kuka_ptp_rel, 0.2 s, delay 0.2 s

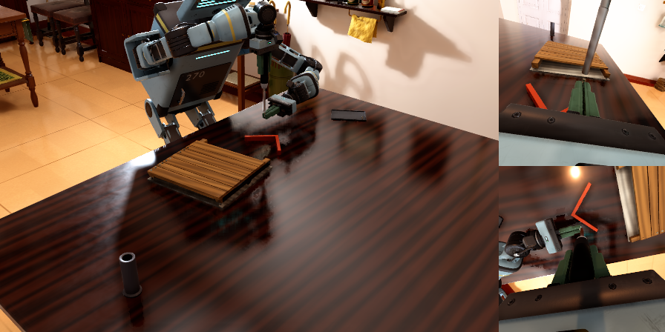R joints 146 7 -84 73 -71 104 59, 521 0 287, 1 0 -100, 17 -99 0, 29. L joints 85 43 -66 106 -54 26 -64, 520 15 98, 17 -97 -14, -99 -17 0, 2. Torso joints 303. Base. Camera 1921 -1150 920, -69 53 -50, 61 79 0

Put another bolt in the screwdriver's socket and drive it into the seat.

R: GRIP(0.0)
L: PTP_REL {A1 0.76, A2 -0.39, A3 -0.48, A4 -0.08, A5 -0.42, A6 -0.34, A7 0.85}
L: GRIP(2.7)
